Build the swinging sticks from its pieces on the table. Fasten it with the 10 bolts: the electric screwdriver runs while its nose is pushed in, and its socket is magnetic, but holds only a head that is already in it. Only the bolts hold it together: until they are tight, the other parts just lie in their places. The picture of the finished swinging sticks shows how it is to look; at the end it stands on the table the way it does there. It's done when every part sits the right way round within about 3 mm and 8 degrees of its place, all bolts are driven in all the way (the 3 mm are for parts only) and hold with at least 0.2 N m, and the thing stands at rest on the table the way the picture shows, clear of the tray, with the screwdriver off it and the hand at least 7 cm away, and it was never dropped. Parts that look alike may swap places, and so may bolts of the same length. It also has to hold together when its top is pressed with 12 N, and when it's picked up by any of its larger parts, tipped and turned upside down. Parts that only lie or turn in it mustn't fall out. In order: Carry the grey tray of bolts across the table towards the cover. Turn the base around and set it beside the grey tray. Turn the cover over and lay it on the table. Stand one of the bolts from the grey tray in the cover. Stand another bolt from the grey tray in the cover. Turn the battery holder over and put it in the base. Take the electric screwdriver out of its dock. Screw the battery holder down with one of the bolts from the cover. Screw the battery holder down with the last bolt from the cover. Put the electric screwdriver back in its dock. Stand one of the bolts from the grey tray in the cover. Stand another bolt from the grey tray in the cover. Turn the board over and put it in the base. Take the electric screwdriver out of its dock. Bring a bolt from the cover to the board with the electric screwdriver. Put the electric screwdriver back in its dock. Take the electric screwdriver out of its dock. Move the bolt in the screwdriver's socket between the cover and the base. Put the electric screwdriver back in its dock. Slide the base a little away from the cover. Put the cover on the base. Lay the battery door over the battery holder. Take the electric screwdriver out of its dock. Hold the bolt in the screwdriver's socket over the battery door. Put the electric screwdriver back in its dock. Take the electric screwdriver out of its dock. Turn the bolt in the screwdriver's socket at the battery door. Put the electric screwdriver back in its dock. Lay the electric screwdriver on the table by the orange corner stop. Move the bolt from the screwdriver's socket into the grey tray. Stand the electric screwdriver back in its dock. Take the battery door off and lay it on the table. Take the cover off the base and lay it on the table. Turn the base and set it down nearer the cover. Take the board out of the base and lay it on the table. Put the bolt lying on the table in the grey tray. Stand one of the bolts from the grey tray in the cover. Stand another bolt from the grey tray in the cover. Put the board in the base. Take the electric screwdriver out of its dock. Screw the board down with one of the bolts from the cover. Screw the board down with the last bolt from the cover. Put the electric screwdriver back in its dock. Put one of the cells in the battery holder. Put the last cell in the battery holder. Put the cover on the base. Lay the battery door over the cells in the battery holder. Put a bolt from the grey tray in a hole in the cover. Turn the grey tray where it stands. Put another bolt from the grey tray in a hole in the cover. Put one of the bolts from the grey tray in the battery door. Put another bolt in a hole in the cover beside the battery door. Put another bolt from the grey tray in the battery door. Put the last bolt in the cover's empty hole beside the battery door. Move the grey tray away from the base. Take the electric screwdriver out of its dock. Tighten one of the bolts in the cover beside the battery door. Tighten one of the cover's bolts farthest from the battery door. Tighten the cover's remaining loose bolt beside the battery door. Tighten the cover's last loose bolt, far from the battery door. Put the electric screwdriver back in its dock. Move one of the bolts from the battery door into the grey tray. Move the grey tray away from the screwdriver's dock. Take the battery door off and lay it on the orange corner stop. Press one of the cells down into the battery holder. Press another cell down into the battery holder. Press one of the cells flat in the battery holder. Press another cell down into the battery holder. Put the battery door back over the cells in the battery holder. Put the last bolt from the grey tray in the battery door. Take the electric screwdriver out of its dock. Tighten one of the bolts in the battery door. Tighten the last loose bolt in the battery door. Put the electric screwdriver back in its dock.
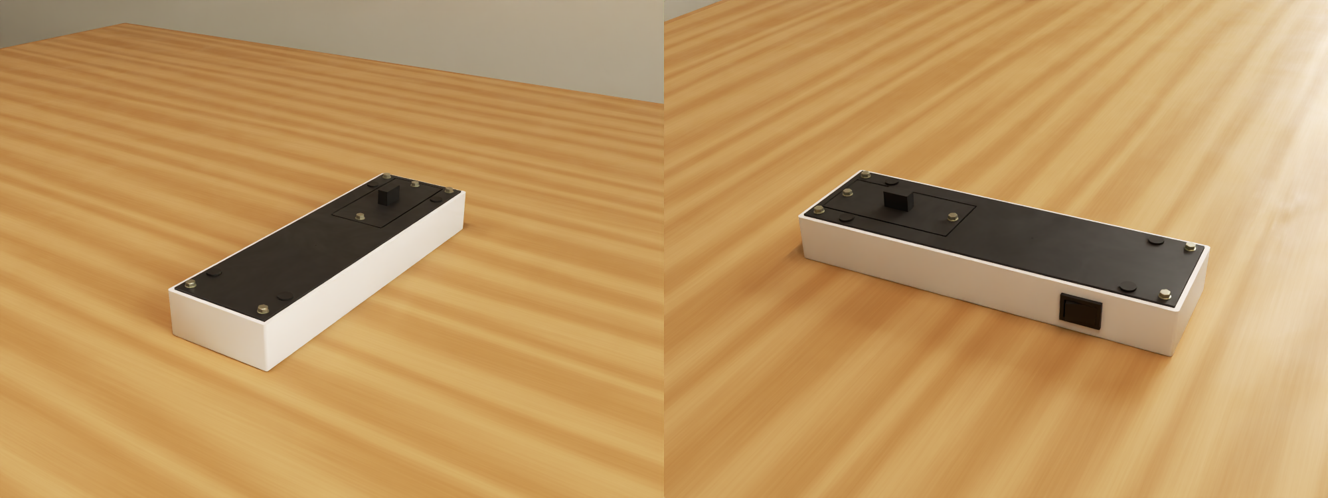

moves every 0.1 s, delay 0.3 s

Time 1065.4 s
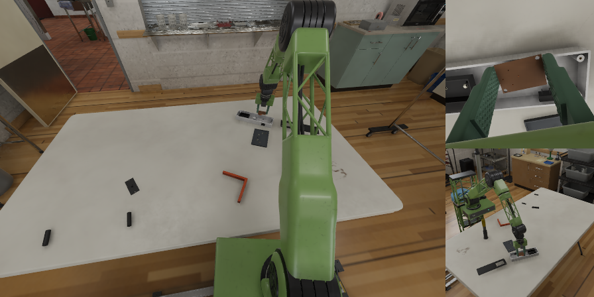C548 R567675493506599515596499472052e558530400 E502548

R498500494501505500500
R498500496500504500500
R499500498
hold
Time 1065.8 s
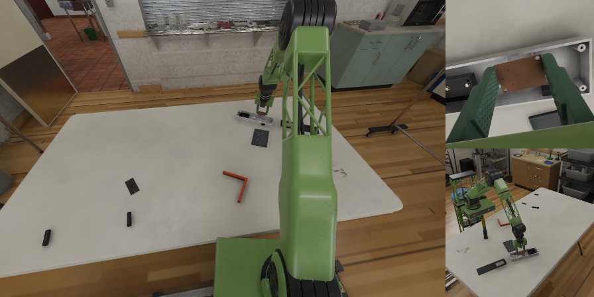C548 R566675491506599516594500465052e557529399 E502548

hold
hold
hold
hold
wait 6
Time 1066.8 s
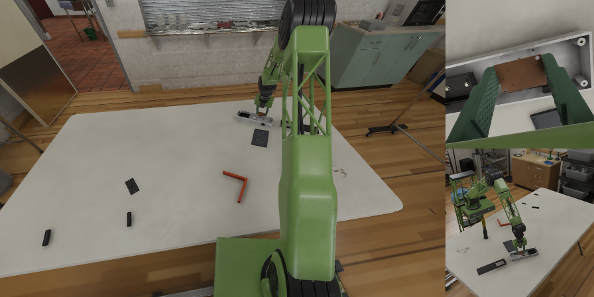C548 R565675490506599515593500463052e557529398 E502548

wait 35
R500505500
R501511500
R501513500500500499500
R501510500
R500507500
hold
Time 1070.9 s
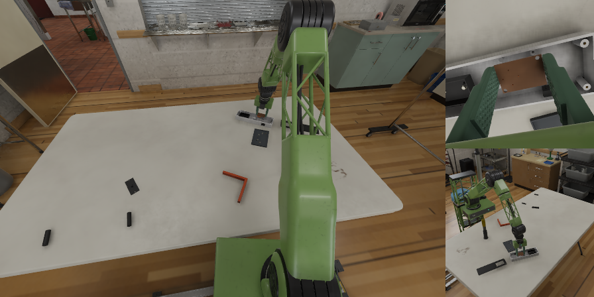C548 R566678490506599515593500463052e557530399 E502548

R499500500
hold
hold
hold
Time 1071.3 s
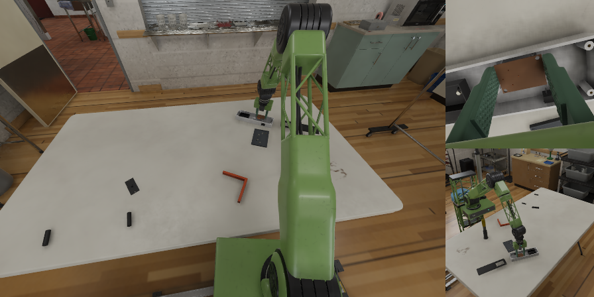C548 R566681490507599515593499463052e557532401 E502548

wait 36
R500502500
R500504500
R500505500
R500505500
R499505500
